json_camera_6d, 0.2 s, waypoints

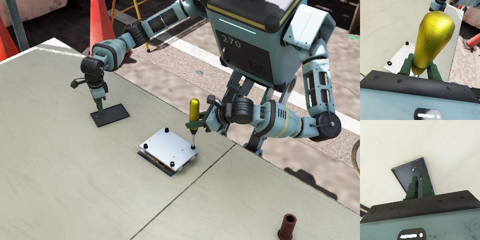R -345 -55 1696, 0 75 67, -38 -61 69, 11. L 42 5 1433, -80 17 57, 37 -61 70, 35. Base. Camera 1136, 0 -74 -67
{"right": {"position": [-0.345, -0.055, 1.696], "rotation": [-0.923, 0.258, -0.285, -0.384, -0.614, 0.689], "gripper": 0.011}, "left": {"position": [0.042, 0.005, 1.433], "rotation": [-0.468, -0.772, -0.431, 0.368, -0.614, 0.698], "gripper": 0.035}, "base": [0.000, 0.000, 0.000]}

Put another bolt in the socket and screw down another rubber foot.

{"right": {"position": [-0.346, -0.047, 1.702], "rotation": [-0.923, 0.259, -0.284, -0.384, -0.615, 0.689], "gripper": 0.008}, "left": {"position": [0.041, 0.009, 1.436], "rotation": [-0.473, -0.765, -0.436, 0.362, -0.620, 0.696], "gripper": 0.025}, "base": [0.000, 0.000, 0.000]}
